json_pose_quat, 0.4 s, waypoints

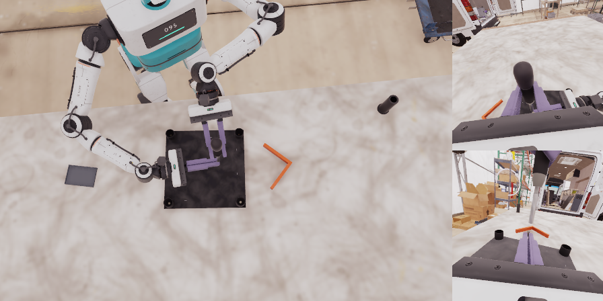R 598 -88 96, 34 93 -14, 94 -34 0, 3. L 617 -85 272, 77 -28 -57, -35 -94 -1, 29. Base. Camera 883 -206 1375, -23 13 -96, 51 86 -1
{"right": {"position": [0.598, -0.088, 0.096], "rotation": [0.375, -0.620, -0.433, -0.535], "gripper": 0.003}, "left": {"position": [0.617, -0.085, 0.272], "rotation": [0.079, 0.872, -0.156, 0.457], "gripper": 0.029}, "base": [0.000, 0.000, 0.000]}

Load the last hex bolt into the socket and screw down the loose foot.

{"right": {"position": [0.598, -0.088, 0.097], "gripper": 0.000}, "left": {"position": [0.614, -0.085, 0.255], "rotation": [0.079, 0.872, -0.156, 0.458], "gripper": 0.000}}
